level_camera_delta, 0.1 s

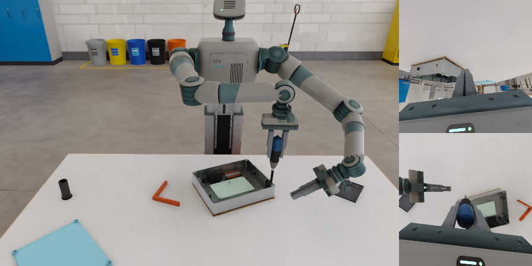R 293 612 1005, -1 100 1, -100 -1 3, 37. L 390 806 989, -80 59 5, 4 13 -99, 2. Base. Camera 896, 0 46 89, 100 1 0

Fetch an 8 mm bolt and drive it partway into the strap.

R511505471498506499463 L447494483487505517502 B500500500
